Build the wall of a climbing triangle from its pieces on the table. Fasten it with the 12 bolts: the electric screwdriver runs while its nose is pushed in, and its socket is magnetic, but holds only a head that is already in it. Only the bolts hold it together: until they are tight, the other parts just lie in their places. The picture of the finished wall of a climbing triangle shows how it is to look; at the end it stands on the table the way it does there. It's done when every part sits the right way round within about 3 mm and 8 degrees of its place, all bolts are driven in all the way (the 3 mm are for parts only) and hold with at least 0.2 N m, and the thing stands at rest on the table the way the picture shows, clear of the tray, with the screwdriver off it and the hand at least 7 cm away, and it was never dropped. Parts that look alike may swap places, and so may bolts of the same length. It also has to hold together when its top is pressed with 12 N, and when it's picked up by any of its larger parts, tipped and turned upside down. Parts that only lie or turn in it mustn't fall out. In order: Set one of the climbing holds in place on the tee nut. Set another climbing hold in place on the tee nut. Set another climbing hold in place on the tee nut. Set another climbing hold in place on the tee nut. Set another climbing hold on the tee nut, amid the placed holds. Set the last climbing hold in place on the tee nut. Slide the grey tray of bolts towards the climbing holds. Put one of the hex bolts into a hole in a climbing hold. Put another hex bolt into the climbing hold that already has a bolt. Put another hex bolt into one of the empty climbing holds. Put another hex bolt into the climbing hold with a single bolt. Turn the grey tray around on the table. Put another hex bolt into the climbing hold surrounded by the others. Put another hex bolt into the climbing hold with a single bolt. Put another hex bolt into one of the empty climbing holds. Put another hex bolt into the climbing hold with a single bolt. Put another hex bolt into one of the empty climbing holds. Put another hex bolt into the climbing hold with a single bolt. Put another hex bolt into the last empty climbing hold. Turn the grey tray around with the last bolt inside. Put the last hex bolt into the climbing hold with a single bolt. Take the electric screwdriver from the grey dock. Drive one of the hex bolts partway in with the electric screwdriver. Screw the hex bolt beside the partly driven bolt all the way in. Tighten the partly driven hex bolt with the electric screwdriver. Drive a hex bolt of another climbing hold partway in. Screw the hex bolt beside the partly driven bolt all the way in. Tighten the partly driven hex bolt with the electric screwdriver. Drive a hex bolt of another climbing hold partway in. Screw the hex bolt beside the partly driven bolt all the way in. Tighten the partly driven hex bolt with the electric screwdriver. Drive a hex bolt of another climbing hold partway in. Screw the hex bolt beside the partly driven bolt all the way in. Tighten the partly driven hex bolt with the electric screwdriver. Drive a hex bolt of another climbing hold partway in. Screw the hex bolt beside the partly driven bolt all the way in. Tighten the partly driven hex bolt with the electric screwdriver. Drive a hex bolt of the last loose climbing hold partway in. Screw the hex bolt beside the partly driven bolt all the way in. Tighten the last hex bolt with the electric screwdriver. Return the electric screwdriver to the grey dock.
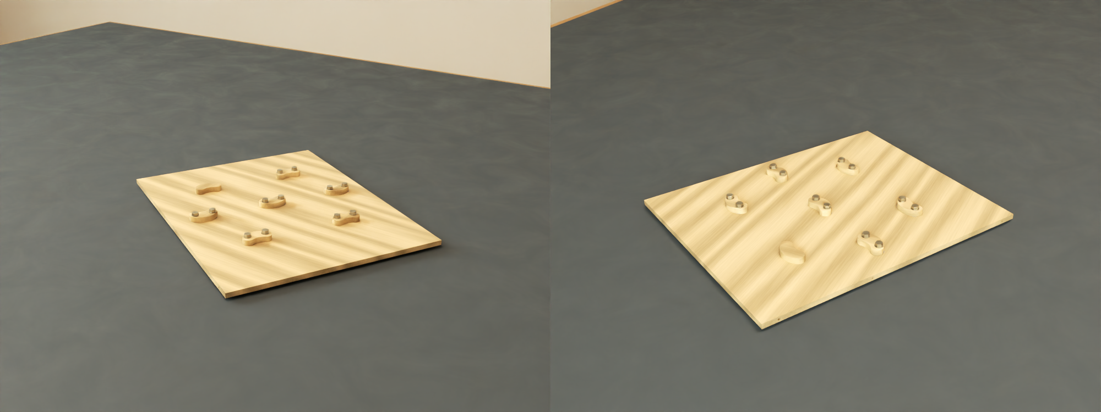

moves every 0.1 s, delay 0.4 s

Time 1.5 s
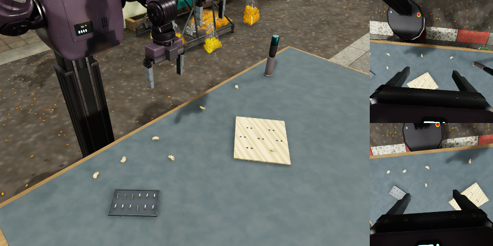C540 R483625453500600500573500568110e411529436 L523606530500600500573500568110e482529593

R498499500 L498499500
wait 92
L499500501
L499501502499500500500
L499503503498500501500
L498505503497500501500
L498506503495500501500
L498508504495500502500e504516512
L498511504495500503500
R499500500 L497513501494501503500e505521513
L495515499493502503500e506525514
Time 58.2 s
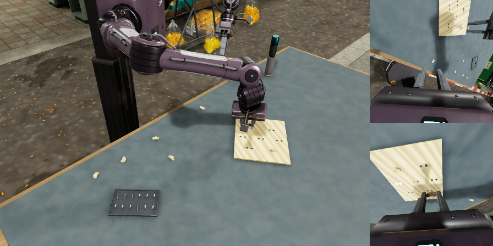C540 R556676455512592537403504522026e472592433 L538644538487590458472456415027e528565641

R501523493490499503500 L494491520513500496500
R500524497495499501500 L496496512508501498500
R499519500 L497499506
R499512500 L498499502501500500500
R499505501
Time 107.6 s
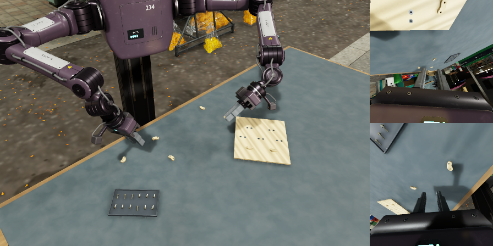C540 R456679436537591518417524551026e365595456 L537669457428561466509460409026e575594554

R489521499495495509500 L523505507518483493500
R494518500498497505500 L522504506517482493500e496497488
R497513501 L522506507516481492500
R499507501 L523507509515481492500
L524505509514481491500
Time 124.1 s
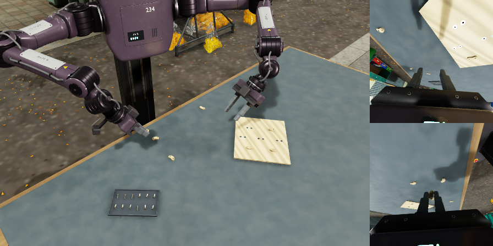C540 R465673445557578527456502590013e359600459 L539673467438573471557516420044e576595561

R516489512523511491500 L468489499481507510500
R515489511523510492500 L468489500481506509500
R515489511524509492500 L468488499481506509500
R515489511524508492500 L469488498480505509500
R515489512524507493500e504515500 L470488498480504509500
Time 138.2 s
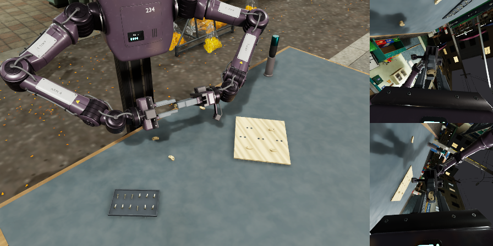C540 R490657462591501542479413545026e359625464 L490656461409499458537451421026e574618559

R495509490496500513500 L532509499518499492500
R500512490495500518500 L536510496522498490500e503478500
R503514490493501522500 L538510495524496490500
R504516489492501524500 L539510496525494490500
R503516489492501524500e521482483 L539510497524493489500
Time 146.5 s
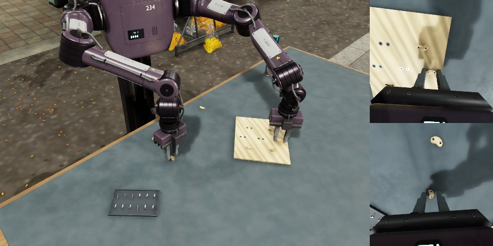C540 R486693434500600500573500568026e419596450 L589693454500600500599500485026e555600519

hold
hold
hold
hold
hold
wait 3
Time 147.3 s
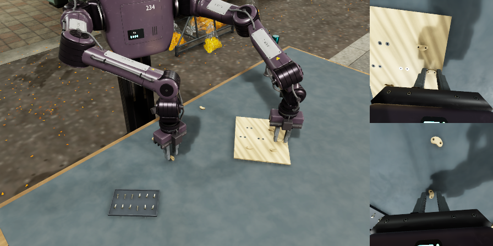C540 R486693434500600500573500568026e419596450 L589693454500600500599500485026e555600518

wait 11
L498499502
hold
L497498503
L496499503
hold
L498500502
hold
hold
hold
hold
hold
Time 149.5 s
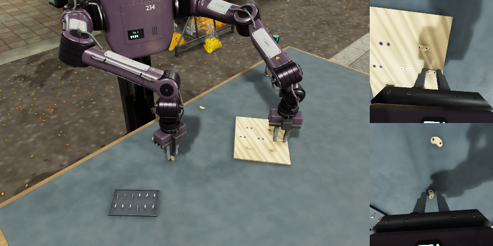C540 R486693434500600500573500568026e418596450 L588693454500600500599500485026e555600519

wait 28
L498500502500499500514
hold
hold
hold
hold
R500501500 L498496502
R501504499500499499500 L498492502
R501507499500498499500 L498486502
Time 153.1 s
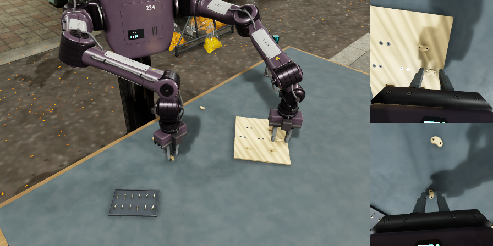C540 R486693434500600500573500568026e419596450 L588694454500600500599500485040e555600518

R500507500 L499481502
R499504502 L499482502
L498486502
L497492502
hold
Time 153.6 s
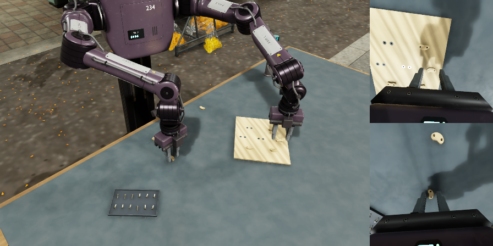C540 R486695434501600500572499570026e419597451 L588689454500600500599500486040e556597519

L498499502
R499500501500500500497
hold
hold
hold
hold
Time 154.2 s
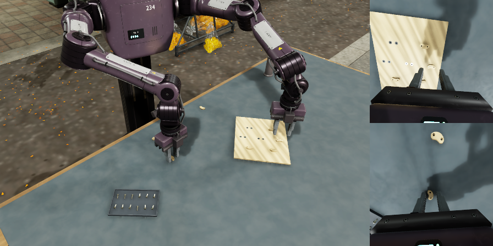C540 R486696434501600500572499570026e419597451 L588685454500600500599500486040e557595520

R499500501500500500497
hold
R499500501500500500497
hold
R499500500500500499497
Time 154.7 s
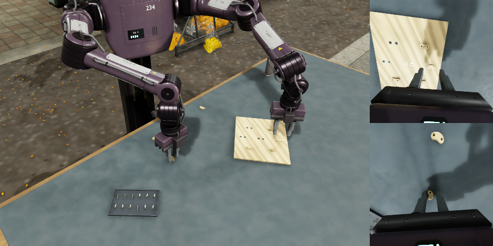C540 R486696434500600500572500570021e420597451 L588685454500600500599500486040e557595520

hold
R499500500500500500497
hold
R499500500500500500497
hold
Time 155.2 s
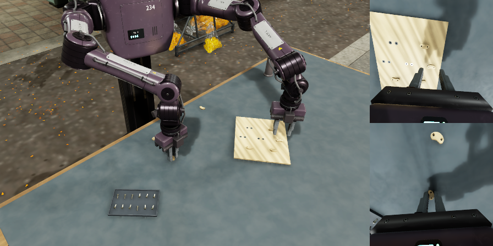C540 R487696434501600500572500570015e420597451 L588685454500600500599500486040e557595520

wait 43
R498498501 L497498502500501500504
R498492500 L495497502499502502500
R499484500500500499500 L491495502498503504500
R501474502501501496500 L485493503495506509500
R505470505503502493500 L477492504492509514500
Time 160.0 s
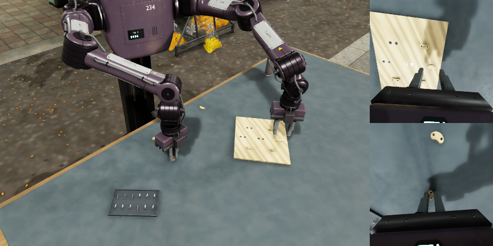C540 R487696434500600500572500570013e420597451 L588685454500600500599500485040e557595520

R511475509506503488500 L471491505490512517500
R517482513509504484500 L468489504488514518500
R520486514511505480500e473510496 L467488504486513519500
R523486514512505478500 L467487505485513519500
R523486516513505477500 L468486505484512518500
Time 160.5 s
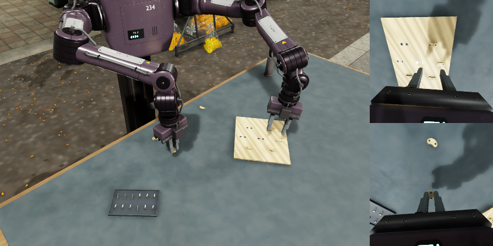C540 R489684435508600503573492568013e415593450 L581682455483598492595514473044e562594526

R523486517513504477500 L468487505484512518500
R524484515513504478500 L468486505482511518500
R524484515514504478500 L468486505481510517500
R523484516515504478500 L469484506480509517500
R522484515515504478500 L469482505480509516500
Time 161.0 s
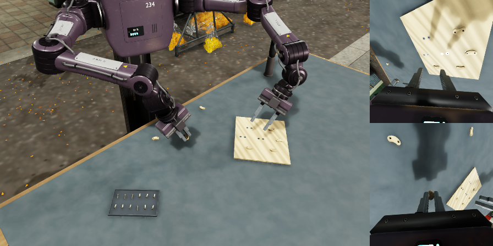C540 R501677443546586522567450555013e399600448 L564675457448582475577532445044e571595541

R521483515515503478500e492529506 L469483505479507516500e503522521
R520482515515503478500 L470484505479506516500
R520481516515502479500 L471484507479505516500
R519482515515501479500 L472483506478504515500
R516484514514501481500 L474486506480502514500
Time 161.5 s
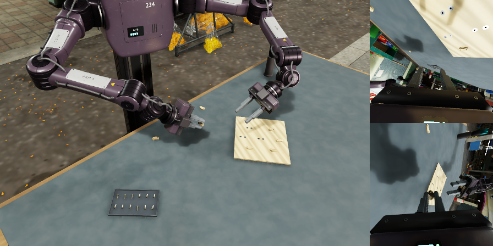C540 R514668451577552536542415532013e390615451 L547667459421549463555527421044e574603555

R513487511512501484500 L477488504483501512500
R509491507508501489500 L484492503488500508500
R505495504504501494500 L490495501493500505500
R502497502502500497500
R500499501
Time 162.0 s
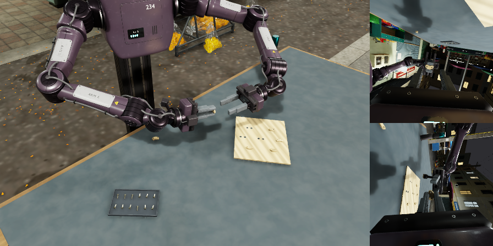C540 R526658459590507543506400504013e391634458 L532658462410507457543505410044e574618567

L499499501
hold
hold
hold
hold
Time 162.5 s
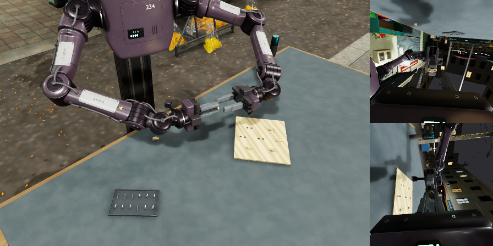C540 R527657460591499542500400499013e392637459 L529657462410500457543501410044e573621568

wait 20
L496499499
L493499497
L492500496500501500500
L493500496
L496499497
L498499499
hold
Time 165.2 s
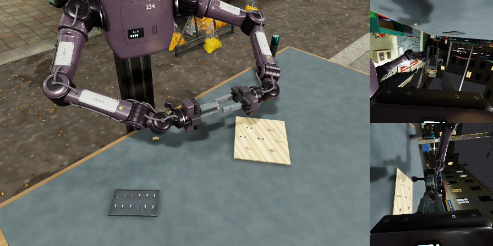C540 R527657460591500542500400499013e392637459 L528657461410500457543501410044e573621567

L498499501501500500497
hold
hold
hold
L499499501499500500497
hold
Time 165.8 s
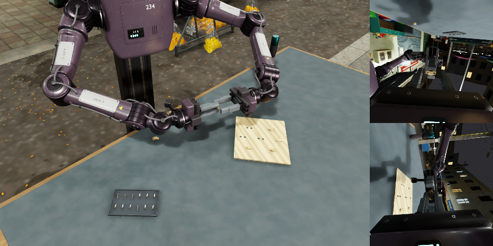C540 R527657460591500542500400499013e392637459 L527657460409501458542502409044e572622566

L499500500500500500497
hold
L499499501500500500497
hold
L498499501500500500497
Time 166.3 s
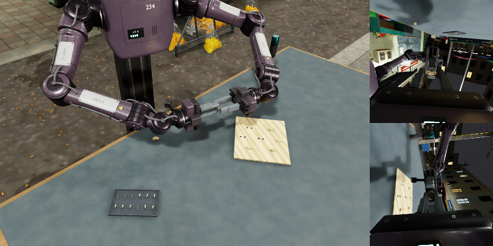C540 R527657460591500542500400499013e392637459 L527657460409500458542502409038e572622566

hold
L499499500500500500497
hold
L499499500500500500497
hold
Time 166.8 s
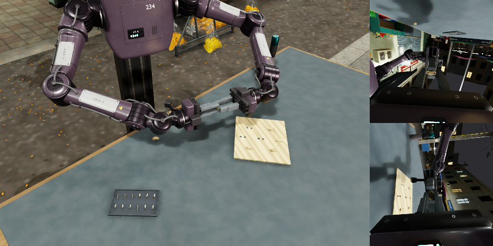C540 R527657460591500542500400499013e392637459 L527658460409500458542502409029e572622566

hold
L499499501500500500497
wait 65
R498499501500500500514
hold
hold
hold
hold
hold
hold
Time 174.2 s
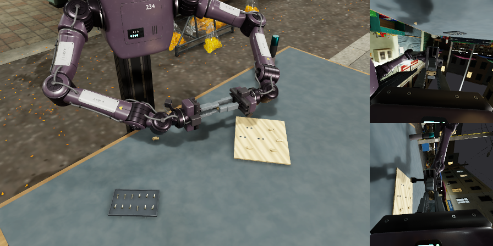C540 R527657460591500542500400499013e392637459 L527658460409500458542502409026e572622566

R495499499 L502499503
R490499497 L508500505500500499500
R484501496497500501500 L511502507503500497500
R480503496493500502500e485488494 L511503507507500496500
R480505498487499505500 L511506506512499492500
R481509501481498508500 L511509505516499489500
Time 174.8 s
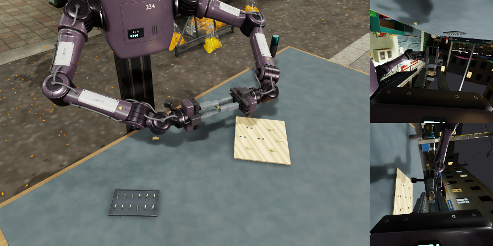C540 R527657460591500542500400499027e392637459 L527657460409500458542502409026e572622566

R480512503478497509500 L513510504519498487500
R479514503477496510500 L514512504521496485500
R478513503476494510500 L514512505521495484500e503478490
R476513503476493511500 L514513506521494484500
R476513502477492511500 L514512506521493484500
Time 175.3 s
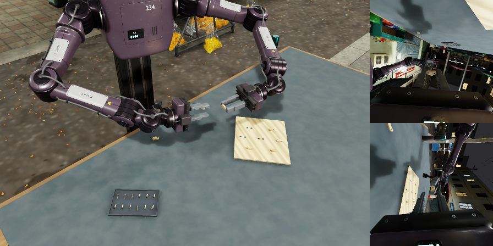C540 R517660458590515542507402518027e383629456 L534661463411517459544513411026e575615567

R478513502478491511500 L514512507520492484500
R478512502479490512500 L514511507519492484500
R476512503479489512500 L515512507518491484500
R476511503480487512500 L515511507517489483500
R477511502481486513500 L514510507517489482500e498489483
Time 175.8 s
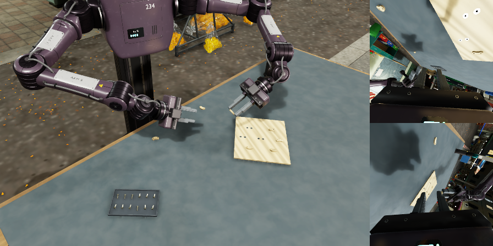C540 R505668459579549537520423560027e378615453 L543668466426557465559532426026e576605564

R477511502482486514500e516479494 L515510507516488482500
R476510501483486514500 L516510507515488482500
R476509502483484514500 L516510507514487482500
R475511503485483515500 L516510507512487482500e493491477
R475510501486484515500 L513510505510489483500e492487477
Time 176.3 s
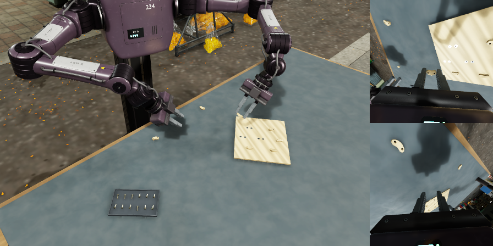C540 R492675460554580526515460591027e382602450 L552675470457588480583530454026e575598557

R475510500487484515500 L509513504508491486500e491488477
R475510502489484516500e526488499 L506518504505493490500
R478506502491485514500 L503521502503496494500
R483513502493488512500 L501522503502498497500
R487522502495491509500 L500516502
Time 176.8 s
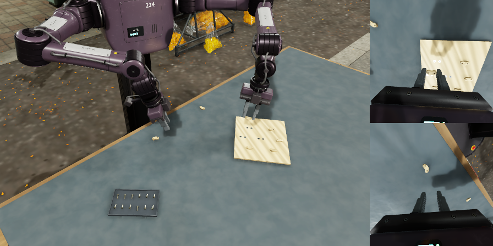C540 R480680461527595513495488599027e390593449 L560681473488599494597510478026e573593548

R491521501497494505500 L499508500
R495515501499498502500
R498508501 L498499501
hold
hold
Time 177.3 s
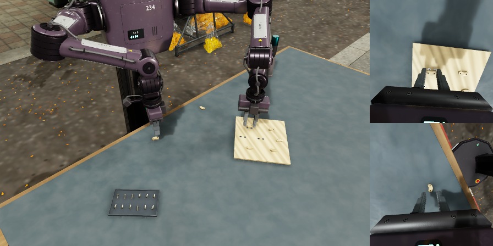C540 R470688461502600501471500596027e402590448 L563691474499600500599501485026e571595542

R499499500
hold
hold
hold
hold
hold
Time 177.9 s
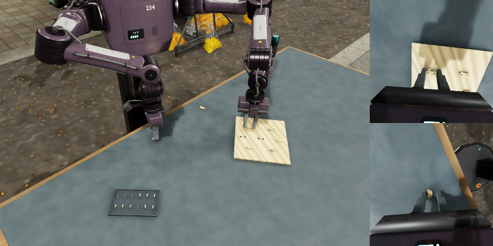C540 R469693461500600500469500595027e403592448 L563692474499600500599501485026e571595542

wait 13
L500501502
L501502502
L501503502499500499500
L500503501
hold
hold
hold
hold
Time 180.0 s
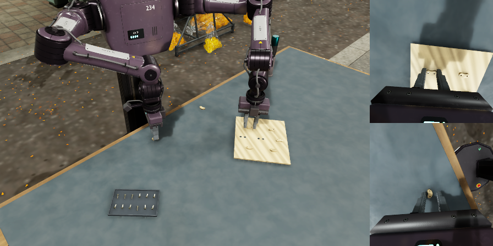C540 R469693461500600500469500595027e403592448 L563693474500600500599500485026e571596543

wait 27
L499502501500500500514
hold
hold
hold
L499499501
R500502500500502500500 L499496501
R501505499500504500500 L499492501
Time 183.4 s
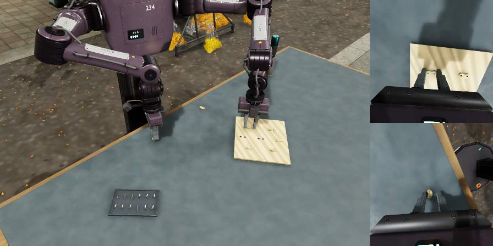C540 R469693461500600500469500595027e403592448 L563693474500600499599500485032e571596543

R500506498 L499486502
R499505499 L499481503
R498503500 L499482502
L499487500
L498493500
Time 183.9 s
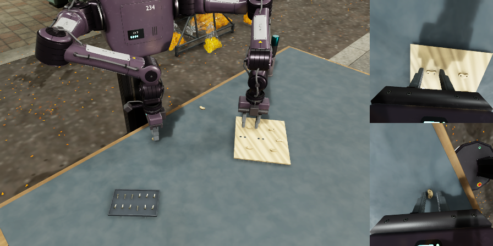C540 R469694460500600500473500596027e404594448 L563692474500600499599500485040e571595544

hold
hold
R499499501500501500497
hold
hold
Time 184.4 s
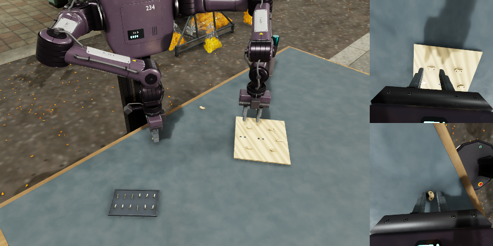C540 R469695460500600500473500596027e403594448 L563685475500600499599500485040e572593545

hold
hold
R499500500500500500497
hold
R499500501500500500497
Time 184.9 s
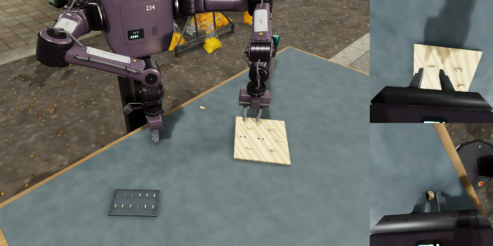C540 R469695460500600500474500596027e403594448 L563685475500600499599500485040e572593545

hold
R499499501500500499497
hold
R499499500500500500497
hold
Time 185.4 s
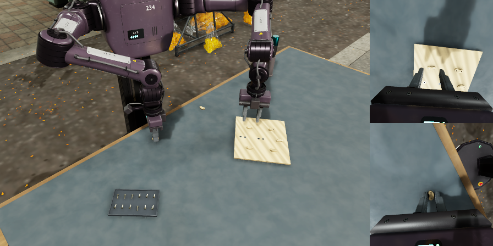C540 R469695460500600501474499596018e404594448 L563685475500600499599500485040e572593545

R499500500500500500497
hold
hold
R499499501
hold
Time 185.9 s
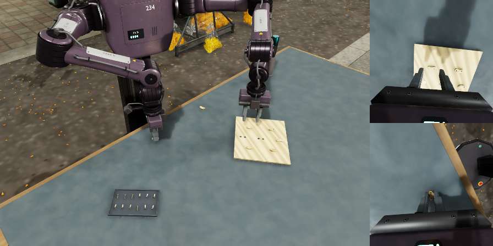C540 R469695460500600501474499596014e403594448 L563685475500600499599500485040e572593545

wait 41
R499498500 L498498500500500500504
R498493501 L496497499499500501500
R499485501500499499500 L492495498498500504500
R500476501501498497500e492486501 L485493498497500508500
R503473501502497494500 L478492497495500512500
R506478502504495490500 L473491496493500514500
R508484502506493485500 L469491495492500517500
